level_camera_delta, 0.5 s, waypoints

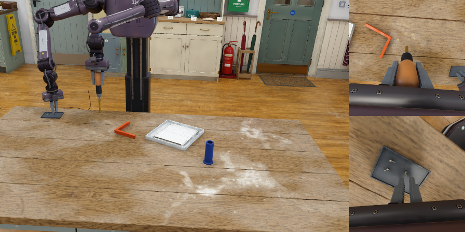R -687 826 1803, 0 100 0, 82 0 58, 10. L -375 577 1627, -1 100 0, -100 -1 6, 35. Base. Camera 862, 2 42 91, 100 -4 0

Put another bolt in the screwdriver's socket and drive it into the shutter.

R498515501500499500501 L500499500500500500490 B500500500
